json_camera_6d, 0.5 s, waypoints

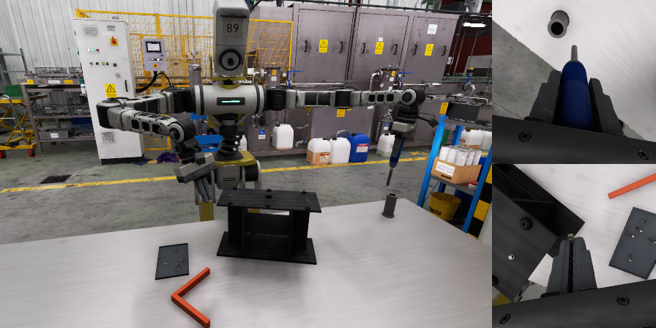R -116 101 771, 30 92 24, -72 38 -58, 2. L 574 -42 992, -7 93 36, -73 19 -66, 30. Base. Camera 570, 1 -94 -34
{"right": {"position": [-0.116, 0.101, 0.771], "rotation": [0.627, -0.004, -0.779, -0.719, 0.381, -0.581], "gripper": 0.002}, "left": {"position": [0.574, -0.042, 0.992], "rotation": [0.683, 0.306, -0.663, -0.727, 0.195, -0.659], "gripper": 0.030}, "base": [0.000, 0.000, 0.000]}

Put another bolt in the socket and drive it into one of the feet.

{"right": {"position": [-0.023, 0.066, 0.809], "rotation": [0.770, -0.302, -0.562, -0.435, 0.396, -0.809], "gripper": 0.000}, "left": {"position": [0.470, -0.044, 0.934], "rotation": [0.657, 0.450, -0.605, -0.712, 0.106, -0.694], "gripper": 0.000}, "base": [0.000, 0.000, 0.000]}
